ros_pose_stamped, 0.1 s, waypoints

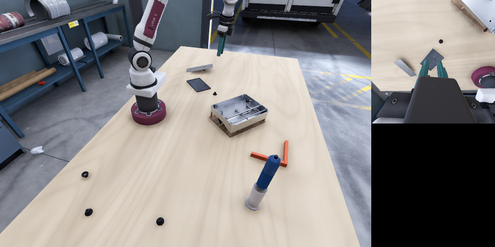R 281 307 237, -9 11 -99, -25 -97 -9, 20. Camera 400 -648 591, -23 71 -66, 95 30 0
pose: {position: {x: 0.2810, y: 0.3070, z: 0.2371}, orientation: {x: -0.990, y: 0.122, z: 0.050, w: 0.049}}
gripper: {position: 0.0205}

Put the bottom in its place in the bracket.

pose: {position: {x: 0.2462, y: 0.3673, z: 0.2005}, orientation: {x: -0.977, y: 0.182, z: 0.078, w: 0.082}}
